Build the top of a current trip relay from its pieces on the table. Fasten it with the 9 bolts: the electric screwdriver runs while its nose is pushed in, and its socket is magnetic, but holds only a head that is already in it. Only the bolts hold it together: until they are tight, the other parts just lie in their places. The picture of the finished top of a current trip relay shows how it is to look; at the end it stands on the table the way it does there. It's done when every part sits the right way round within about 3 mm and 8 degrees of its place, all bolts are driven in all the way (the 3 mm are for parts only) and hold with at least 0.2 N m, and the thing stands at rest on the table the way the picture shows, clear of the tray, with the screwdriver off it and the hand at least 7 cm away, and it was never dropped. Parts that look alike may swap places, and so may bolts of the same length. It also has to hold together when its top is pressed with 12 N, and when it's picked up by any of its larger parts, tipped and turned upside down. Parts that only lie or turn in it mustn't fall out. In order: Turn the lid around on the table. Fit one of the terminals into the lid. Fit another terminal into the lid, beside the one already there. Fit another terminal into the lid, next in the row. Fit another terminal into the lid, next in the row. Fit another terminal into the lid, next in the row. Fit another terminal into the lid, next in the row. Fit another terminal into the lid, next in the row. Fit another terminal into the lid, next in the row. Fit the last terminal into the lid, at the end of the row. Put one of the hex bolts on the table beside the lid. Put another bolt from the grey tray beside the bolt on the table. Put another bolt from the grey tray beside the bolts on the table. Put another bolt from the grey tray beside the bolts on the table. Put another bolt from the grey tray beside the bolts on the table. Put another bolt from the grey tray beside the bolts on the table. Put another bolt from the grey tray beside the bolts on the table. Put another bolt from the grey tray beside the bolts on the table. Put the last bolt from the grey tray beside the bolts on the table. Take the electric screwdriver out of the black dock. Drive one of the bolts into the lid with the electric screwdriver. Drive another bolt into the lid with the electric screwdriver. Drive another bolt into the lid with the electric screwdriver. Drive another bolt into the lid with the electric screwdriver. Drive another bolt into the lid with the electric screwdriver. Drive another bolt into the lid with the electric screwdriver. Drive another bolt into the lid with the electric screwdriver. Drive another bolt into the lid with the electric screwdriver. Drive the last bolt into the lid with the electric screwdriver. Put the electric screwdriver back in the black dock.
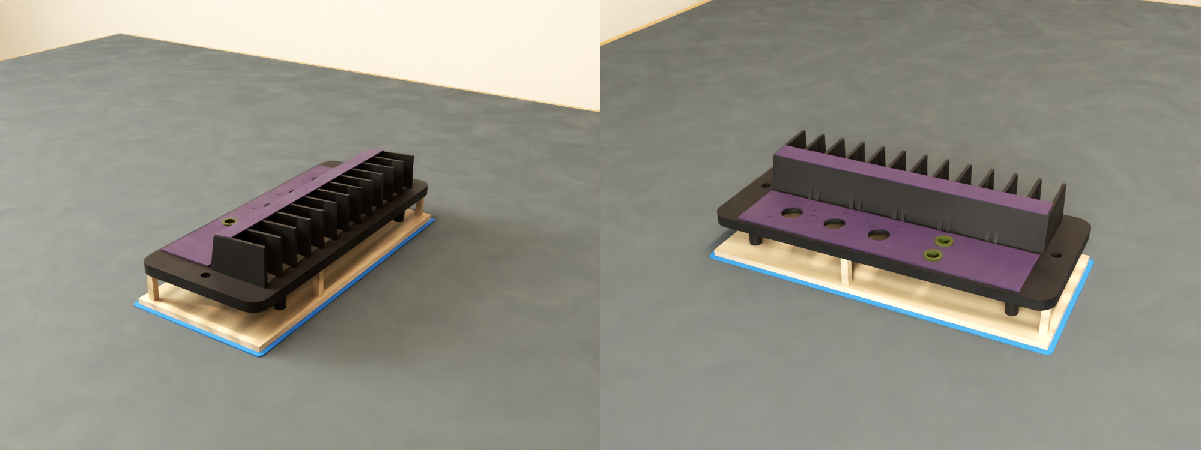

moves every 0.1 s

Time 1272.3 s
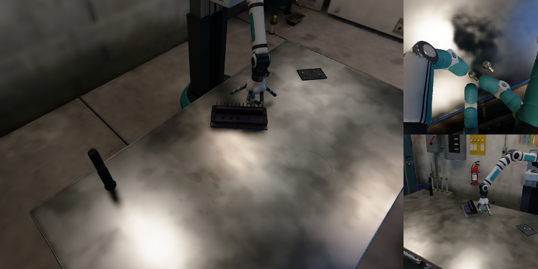C549 R566737513500600504492504400021t500482633i613463629m511515633r489516633l387463629e552606586

R525486518500475500500
R533491523499464500500t500498500m501502500r499501500
R539498527499464499500
R542502530500467499500
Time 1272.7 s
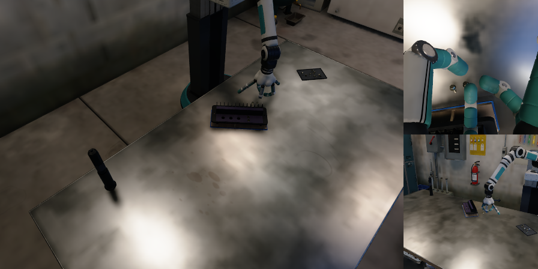C549 R579733522499600502535502406023t500480633i613463629m512516633r488516633l387463629e560598590

R543501531500469499500
R545498530500469499500
R546498530500469499500
R546500530500469499500t500498500m501502500r499502500
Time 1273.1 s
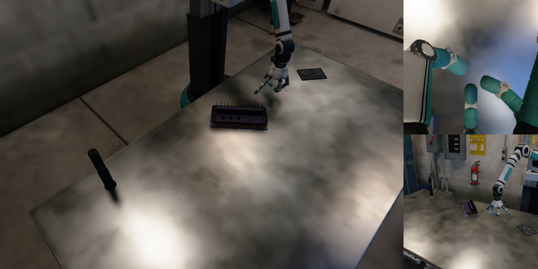C549 R596734533499600502570502428025t500480633i613463629m512517633r488517633l387463629e571594595

R545501530500469499500
R544502530500469499500m501501500
R543503531500469499500
R543502531500468499500t500497500m501502500r498502500
